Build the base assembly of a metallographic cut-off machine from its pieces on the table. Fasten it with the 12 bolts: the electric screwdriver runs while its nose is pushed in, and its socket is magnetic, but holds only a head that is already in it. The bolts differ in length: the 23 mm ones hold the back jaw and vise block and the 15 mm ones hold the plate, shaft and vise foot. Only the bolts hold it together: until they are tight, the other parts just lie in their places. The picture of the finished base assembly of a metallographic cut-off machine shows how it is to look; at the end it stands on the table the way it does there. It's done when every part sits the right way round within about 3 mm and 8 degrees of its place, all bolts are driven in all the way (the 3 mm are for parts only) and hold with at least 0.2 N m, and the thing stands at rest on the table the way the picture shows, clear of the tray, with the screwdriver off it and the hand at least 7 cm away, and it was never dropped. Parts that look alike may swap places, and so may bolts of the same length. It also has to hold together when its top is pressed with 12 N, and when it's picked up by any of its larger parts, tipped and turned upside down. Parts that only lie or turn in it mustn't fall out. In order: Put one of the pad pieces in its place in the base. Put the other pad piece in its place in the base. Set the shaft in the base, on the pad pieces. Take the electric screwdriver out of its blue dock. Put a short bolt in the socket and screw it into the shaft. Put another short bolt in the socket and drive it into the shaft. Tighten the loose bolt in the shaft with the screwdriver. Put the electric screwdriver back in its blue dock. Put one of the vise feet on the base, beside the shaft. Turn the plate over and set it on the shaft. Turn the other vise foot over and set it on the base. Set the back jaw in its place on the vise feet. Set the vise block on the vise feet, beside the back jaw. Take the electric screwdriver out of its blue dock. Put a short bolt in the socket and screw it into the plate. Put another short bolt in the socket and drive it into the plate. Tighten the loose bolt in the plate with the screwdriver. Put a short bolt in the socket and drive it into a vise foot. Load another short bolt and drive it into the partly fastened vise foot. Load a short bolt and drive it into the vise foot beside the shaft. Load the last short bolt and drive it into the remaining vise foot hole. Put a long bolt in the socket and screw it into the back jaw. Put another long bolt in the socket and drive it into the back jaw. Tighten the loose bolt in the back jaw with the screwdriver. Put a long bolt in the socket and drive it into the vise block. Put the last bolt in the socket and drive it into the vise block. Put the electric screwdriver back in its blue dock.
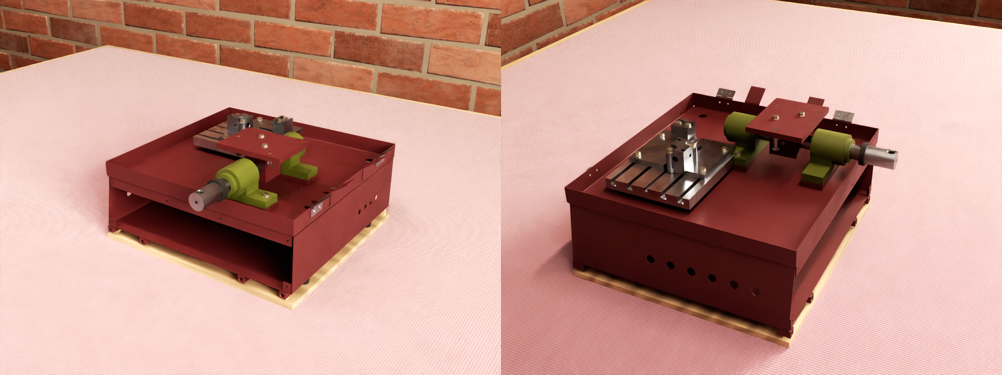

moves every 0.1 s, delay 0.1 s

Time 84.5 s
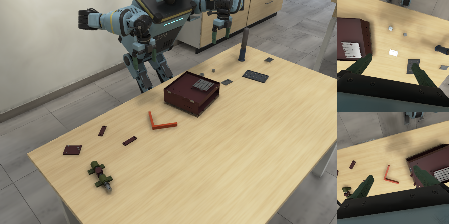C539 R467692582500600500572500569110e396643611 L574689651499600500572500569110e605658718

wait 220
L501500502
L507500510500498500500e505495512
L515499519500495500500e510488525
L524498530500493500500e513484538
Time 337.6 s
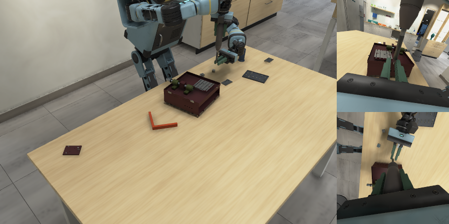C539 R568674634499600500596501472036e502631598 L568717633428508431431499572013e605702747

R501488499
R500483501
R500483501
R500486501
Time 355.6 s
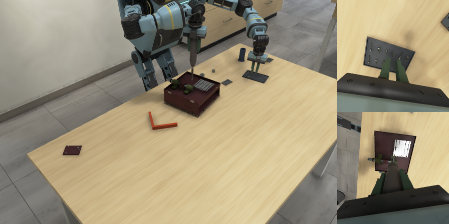C539 R530678595500600500596500472036e456639579 L635750659499600500412499547016e620667730

R499516501 L497515498
R499515501 L499510499
R500513501 L501505499
R501511501 L501503499
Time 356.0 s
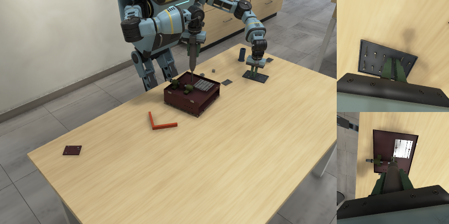C539 R529686595500600500596500472036e455642579 L634756658499600500412499547010e618671728

R502508500e499501500 L500504500500500500503
R502505500 L500504500500500500503
R501502500 L501503500500500500487
R500502500
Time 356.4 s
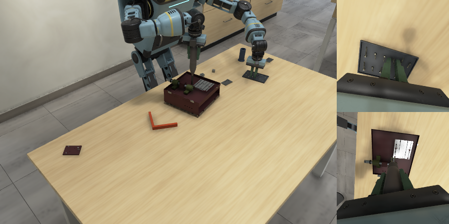C539 R530689595500600500596500472036e455643579 L635757658499600500412499547010e618671727

hold
R501500499
hold
R501499500
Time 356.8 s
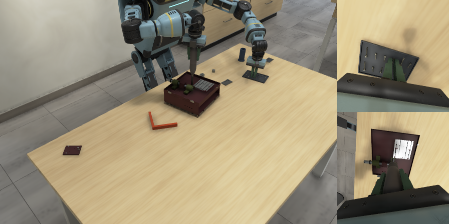C539 R530690595500600500596500472036e455644579 L635757658499600500412499547006e618671727

R500498501
hold
R499498500
R499498499
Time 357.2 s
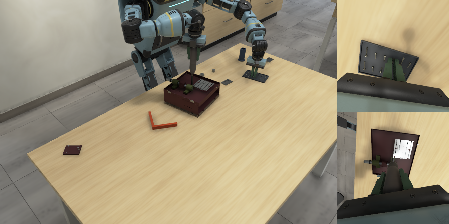C539 R530690595500600500596500472036e456644579 L635757658499600500412499547006e618671727

R499498499
R500499499
R501499499
hold
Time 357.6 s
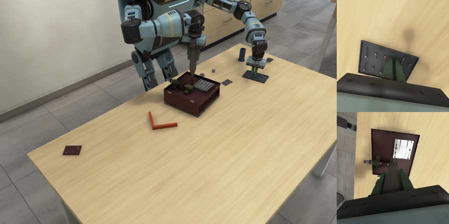C539 R530690595500600500596500472036e455644579 L635757658499600500412499547006e618671727

R501499500
R501500501
R500500501
hold
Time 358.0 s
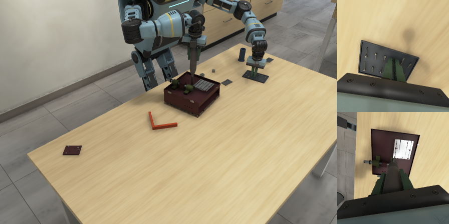C539 R530690595500600500596500472036e456644579 L635757658499600500412499547006e618671727

R500499500
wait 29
R500500501
R500501501
hold
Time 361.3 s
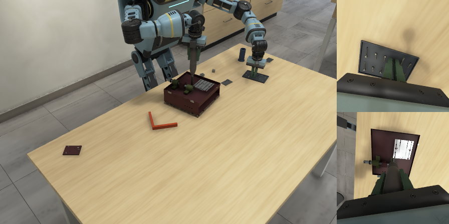C539 R530691595500600500596500472036e456644579 L635757658499600500412499547006e618671727

R499499500
R499499501
R499500501
R500501501
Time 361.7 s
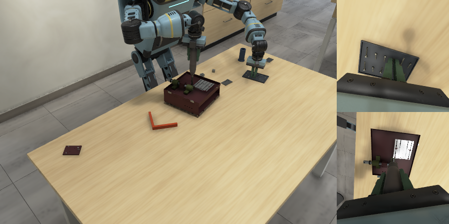C539 R530691595500600500596500472036e455645578 L635757658499600500412499547006e618671727

R500501500
hold
R500500500
hold
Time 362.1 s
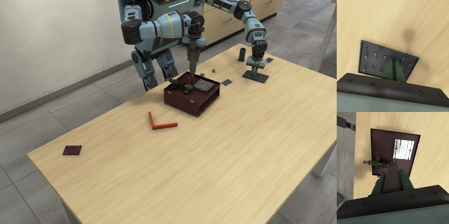C539 R530692595500600500596500472036e455645578 L635757658499600500412499547006e618671727

R500501500
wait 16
R500502500
R500504500
R500504500
R500503500
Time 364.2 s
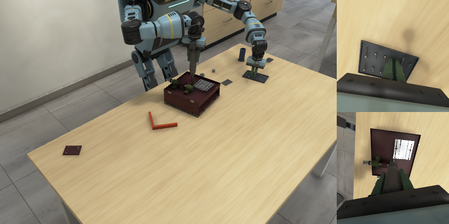C539 R530692595500600500596500472036e455645578 L635757658499600500412499548006e618671727

hold
hold
hold
hold
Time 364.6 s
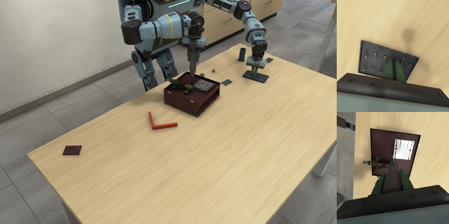C539 R530692595500600500596500472036e455645578 L635757658499600500412499548006e618671727

hold
hold
R499503500
hold
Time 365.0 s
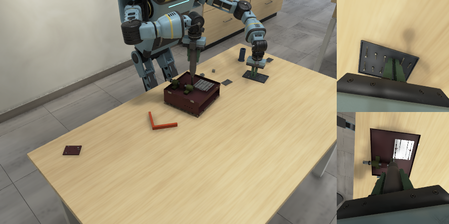C539 R530692595500600500596500472036e455645578 L635757658499600500412499548006e618671727

hold
R499502501
hold
R500503501
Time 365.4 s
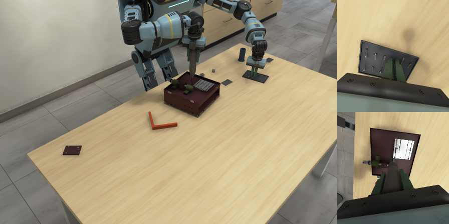C539 R530692595501600499596499472036e455645578 L635757658499600500412499548006e618671727

hold
hold
hold
hold
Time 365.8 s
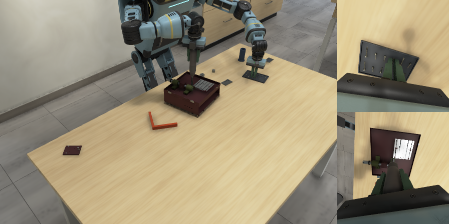C539 R530693595500600499596500472036e455645578 L635757658499600500412499548006e618671727

hold
hold
hold
R500503500
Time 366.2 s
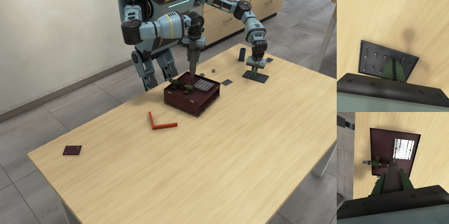C539 R530693595500600499596500472036e455645578 L635757658499600500412499548006e618671727

hold
hold
hold
hold
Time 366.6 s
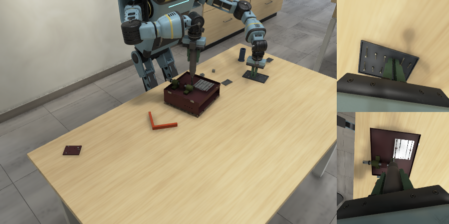C539 R530693595500600499596500472036e455645578 L635757658499600500412499548006e618671727

hold
hold
hold
hold
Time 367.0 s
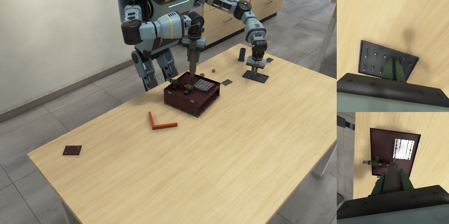C539 R530693595500600499596500472036e455645578 L635757658499600500412499548006e618671727

hold
hold
hold
hold
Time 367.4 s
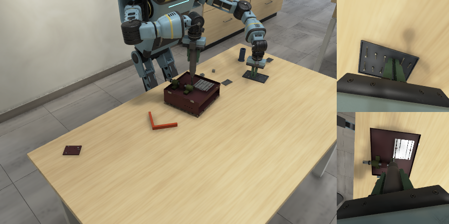C539 R530693595500600499596500472036e455645578 L635757658499600500412499548006e618671727

hold
hold
hold
hold
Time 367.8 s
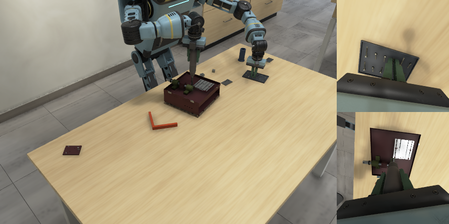C539 R530693595500600499596500472036e455645578 L635757658499600500412499548006e618671727

R501503500
R501503501
R500503501
R499504501
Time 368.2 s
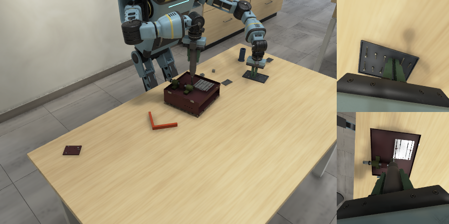C539 R530693595500600500596500472036e456645578 L635757658499600500412499548006e618671727

R499503500
R499503500
R499503499
hold
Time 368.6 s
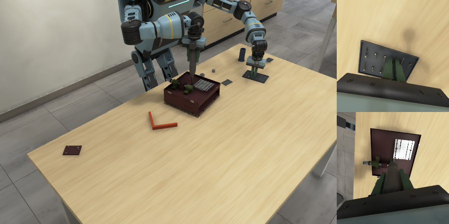C539 R530693595500600500596500472036e455645578 L635757658499600500412499548006e618671727

R500503498
R500504499
hold
R500503500
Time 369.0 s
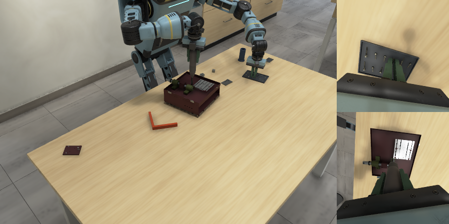C539 R530693595500600500596500472036e455646578 L635757658499600500412499548006e618671727

hold
R501503500
hold
hold
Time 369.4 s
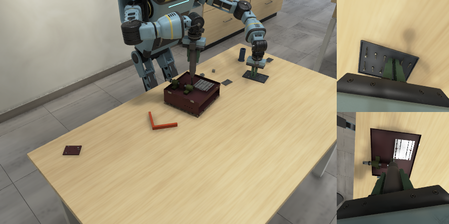C539 R530693595500600500596500472036e455646578 L635757658499600500412499548006e618671727

hold
hold
hold
hold
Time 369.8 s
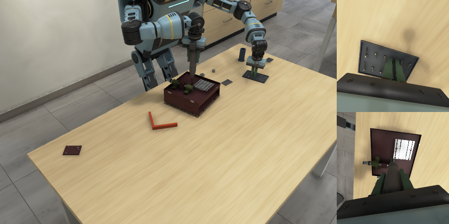C539 R530693595500600500596500472036e455646578 L635757658499600500412499548006e618671727

hold
hold
hold
hold
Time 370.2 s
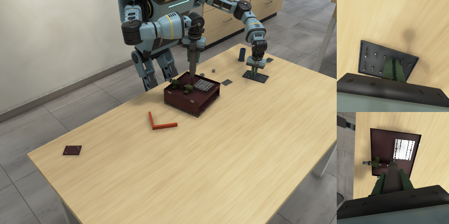C539 R530693595500600500596500472036e455646578 L635757658499600500412499548006e618671727

hold
hold
hold
hold
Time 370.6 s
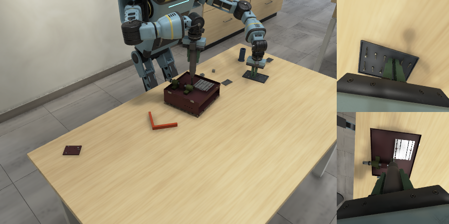C539 R530693595500600500596500472036e455646578 L635757658499600500412499548006e618671727

hold
hold
hold
R500499499 L500501500500500500514
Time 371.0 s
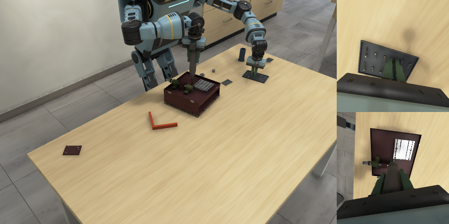C539 R530693595500600500596500472036e455646578 L635757658499600500412499548006e618671727

R500490500 L500501500500500500504
R503480501
R510469508
R519468517e522481503
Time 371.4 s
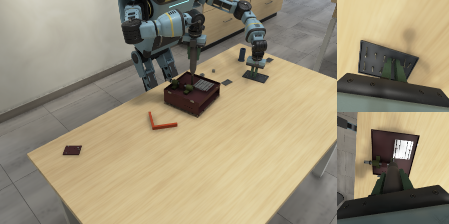C539 R531688596500600500596500472036e456644579 L635757658499600500412499547010e618671728

R528473526 Le502498499
R533480533 L500498500
R536482536 L500488500500500500505
R536483535 L500478500500500500503
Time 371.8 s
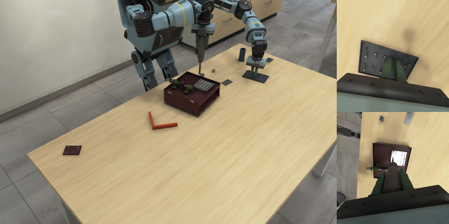C539 R543677608500600500596500472036e470637581 L634756658499600500412499548010e618671727

R536483534 L500476500
R536483533e540486521 L500481501
R534485532 L500490501
R530488529
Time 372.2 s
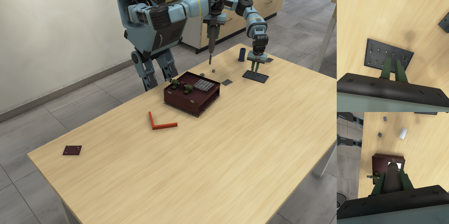C539 R559670622500600500596501472036e488632589 L635747658499600500412499548013e620666730

R522491522
R513493516 L500500500
R507495509
R504496505
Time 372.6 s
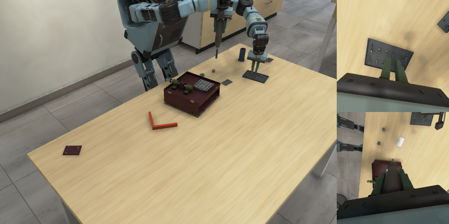C539 R567667631500600500596500472036e500629597 L635746658499600500412499548013e620666730

R503497504
R503498504
hold
hold
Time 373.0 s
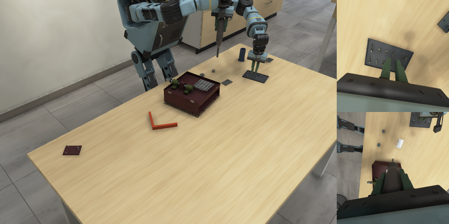C539 R569667633500600500596500472036e501629599 L635746658499600500412499548013e620666730

hold
hold
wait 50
L500501500500500500503
L500509501500502500500
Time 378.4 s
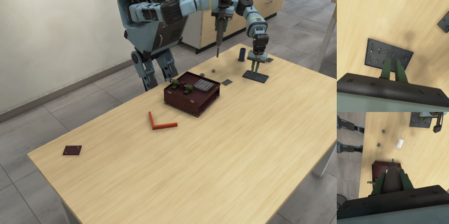C539 R568667633500600500596500472036e502629599 L635747658499600500412499548013e620666730

L501518502500503500494
L501520502
L501516502500501500500
L500511501
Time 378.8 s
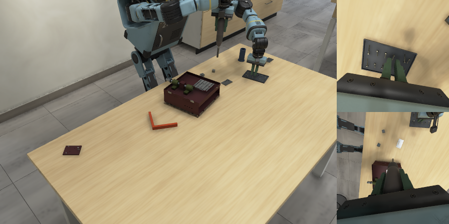C539 R568667633500600500596500472036e502629599 L635753659499600500413499550010e619669729

L500507500
L499505499
L499503499
hold
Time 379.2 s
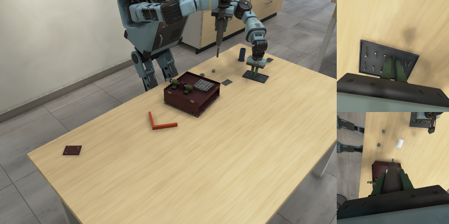C539 R568667633500600500596500472036e502629599 L635756659499600500414499551010e619671728

L500500500
L500501500500500500497
hold
hold
hold
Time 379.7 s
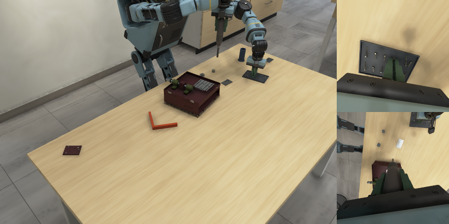C539 R568667633500600500596500472036e502629599 L635757659499600500414499551004e618671728

L499501500500500500495
hold
hold
L500501501
hold
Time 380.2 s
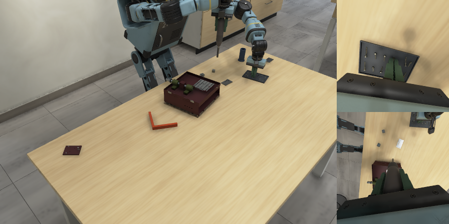C539 R568667633500600500596500472036e502629599 L635757659499600500414499551002e618671728

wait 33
L500499501
L499490501499500501500
L496478499498501502500
L482468494492502508500
L467464489486503514500
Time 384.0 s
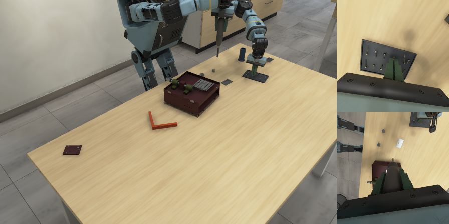C539 R569667633500600500596500472036e502629599 L634752659498600498414499551002e620669730

L456469483481505519500
L450476478478506522500
L448479476476505522500e498514519
L447479476475505522500
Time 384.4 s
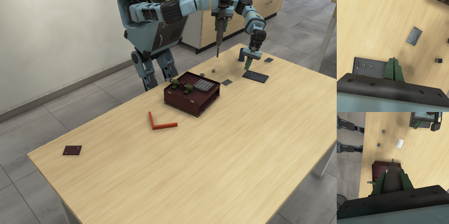C539 R568667633500600500596500472036e502629599 L617739652472593474419492558002e621669740

L447477477474505522500
L448478480474504522500
L449477481473503521500
L448477482473503521500
